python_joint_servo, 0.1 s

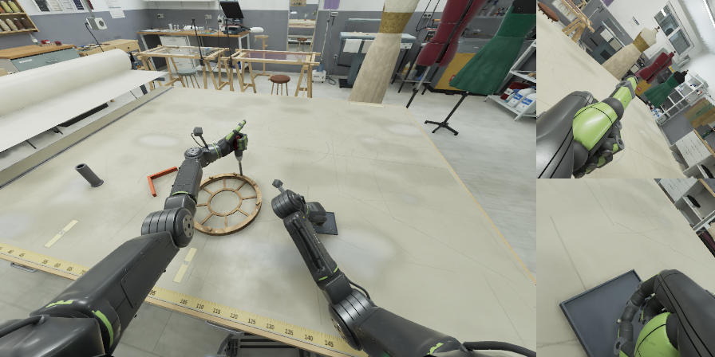R joints 20 -3 -30 97 -38 -115 79, 458 -152 783, 3 -7 -100, 39 -92 7, 0, tips 18 41 105, 20 53 107, 7 45 63, -10 43 56, -22 42 51. L joints 55 1 9 34 83 -62 -4, 699 59 974, -5 -100 -5, -100 5 -5, 0, tips 65 -95 79, 23 -33 64, 5 -30 63, -11 -29 64, -28 -44 75. Torso joints 394. Base. Head 0 45. Camera 104 0 1365, 70 0 -71, 0 -100 0
right.servo_j([0.351, -0.050, -0.518, 1.694, -0.655, -2.011, 1.383])
right.gripper.move(0.000)
right.move_thumb(0.018, 0.041, 0.105)
right.move_index(0.020, 0.053, 0.107)
right.move_middle(0.007, 0.045, 0.063)
right.move_ring(-0.010, 0.043, 0.056)
right.move_little(-0.022, 0.042, 0.051)
left.servo_j([0.965, 0.021, 0.165, 0.601, 1.445, -1.079, -0.073])
left.gripper.move(0.000)
left.move_thumb(0.065, -0.095, 0.079)
left.move_index(0.023, -0.033, 0.064)
left.move_middle(0.005, -0.030, 0.063)
left.move_ring(-0.011, -0.029, 0.064)
left.move_little(-0.028, -0.044, 0.075)
torso.move(0.394)
base.move(0.000, 0.000, 0.000)
head.move(0.001, 0.787)

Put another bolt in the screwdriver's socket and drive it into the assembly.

right.move_thumb(0.019, 0.045, 0.102)
right.move_index(0.020, 0.048, 0.104)
right.move_middle(0.007, 0.045, 0.064)
right.move_little(-0.022, 0.042, 0.052)
left.servo_j([0.965, 0.022, 0.167, 0.595, 1.447, -1.080, -0.080])
left.move_thumb(0.064, -0.096, 0.079)
left.move_index(0.022, -0.036, 0.061)
left.move_middle(0.005, -0.034, 0.057)
left.move_ring(-0.012, -0.033, 0.058)
left.move_little(-0.029, -0.045, 0.074)
